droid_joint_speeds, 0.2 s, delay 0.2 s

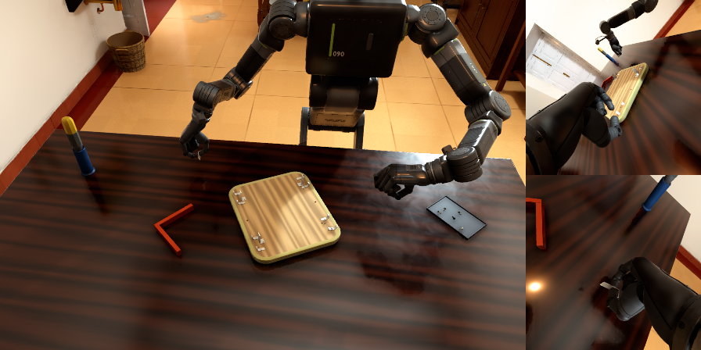R joints -14 31 30 120 21 -102 73, 289 -480 57, 11 32 -94, 14 -94 -30, 0, tips 19 39 106, 20 51 108, 7 45 63, -10 43 56, -22 42 51. L joints 52 36 -51 79 111 -71 -84, 485 96 133, 10 -39 -92, 25 90 -35, 4, tips 18 -33 106, 18 -61 108, 6 -44 74, -10 -40 66, -22 -40 59. Torso joints 308. Base. Camera 1300 -152 943, -73 -8 -68, -10 99 -1

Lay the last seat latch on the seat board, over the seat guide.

[0.03, -0.15, -0.13, 0.20, 0.38, 0.09, -0.19, 1.00, 0.000, 0.000, 0.000, 0.000, 0.000, 0.000, 0.000, 0.000, 0.000, 0.000, 0.000, 0.000, 0.000, 0.000, 0.000, 0.18, -0.18, -0.17, -0.01, 0.18, -0.33, -0.29, 0.96, 0.000, 0.000, 0.000, 0.000, 0.000, 0.000, 0.000, 0.000, 0.000, 0.000, 0.000, 0.000, 0.000, 0.000, 0.000, 0.005, 0.000, 0.000, 0.00]
